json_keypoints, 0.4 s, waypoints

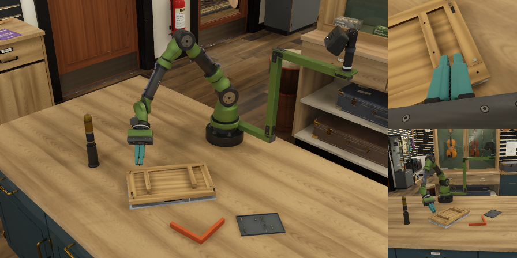R 464 -20 80, 55 53 -65, 70 -72 0, 6. Camera 1329 1145 1051, -61 -61 -50, -71 70 0
{"arm": {"points": [398.4, -83.5, 158.0, 454.9, -10.9, 79.9, 473.0, -29.6, 79.9]}}

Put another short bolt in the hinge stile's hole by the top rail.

{"arm": {"points": [407.2, -91.9, 154.7, 465.7, -21.4, 76.6, 479.7, -35.8, 76.6]}}
